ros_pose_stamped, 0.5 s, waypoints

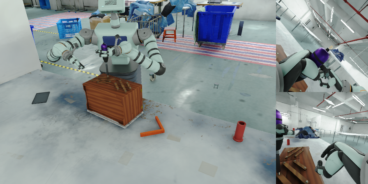R 612 -75 285, -1 70 -72, 92 28 26, 5, tips 15 27 90, 15 52 91, 6 36 62. L 553 -10 365, 26 -96 9, -97 -26 5, 0, tips 11 -38 97, 17 -27 98, 5 -37 69. Base. Camera 1683 390 750, -86 -13 -49, -13 99 -4
right_pose: {position: {x: 0.6125, y: -0.0745, z: 0.2846}, orientation: {x: -0.514, y: -0.771, z: -0.310, w: 0.212}}
right_gripper: {position: 0.0046}
right_thumb: {thumb_x: 0.0146, thumb_y: 0.0269, thumb_z: 0.0903}
right_index: {index_x: 0.0150, index_y: 0.0521, index_z: 0.0914}
right_middle: {middle_x: 0.0055, middle_y: 0.0361, middle_z: 0.0620}
left_pose: {position: {x: 0.5532, y: -0.0102, z: 0.3655}, orientation: {x: 0.546, y: -0.398, z: 0.574, w: 0.462}}
left_gripper: {position: 0.0000}
left_thumb: {thumb_x: 0.0109, thumb_y: -0.0379, thumb_z: 0.0965}
left_index: {index_x: 0.0170, index_y: -0.0271, index_z: 0.0980}
left_middle: {middle_x: 0.0048, middle_y: -0.0368, middle_z: 0.0687}
base: {forward: 0.0000, left: 0.0000, turn_left: 0.000}

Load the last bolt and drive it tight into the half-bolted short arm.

right_pose: {position: {x: 0.6127, y: -0.0746, z: 0.2846}, orientation: {x: -0.514, y: -0.771, z: -0.310, w: 0.212}}
right_thumb: {thumb_x: 0.0152, thumb_y: 0.0269, thumb_z: 0.0906}
right_index: {index_x: 0.0146, index_y: 0.0513, index_z: 0.0916}
right_middle: {middle_x: 0.0055, middle_y: 0.0365, middle_z: 0.0620}
left_pose: {position: {x: 0.5533, y: -0.0101, z: 0.3647}, orientation: {x: 0.546, y: -0.396, z: 0.575, w: 0.463}}
left_thumb: {thumb_x: 0.0250, thumb_y: -0.0528, thumb_z: 0.0901}
left_index: {index_x: 0.0211, index_y: -0.0085, index_z: 0.0834}
left_middle: {middle_x: 0.0051, middle_y: -0.0363, middle_z: 0.0620}
base: {forward: 0.0000, left: -0.0001, turn_left: 0.000}
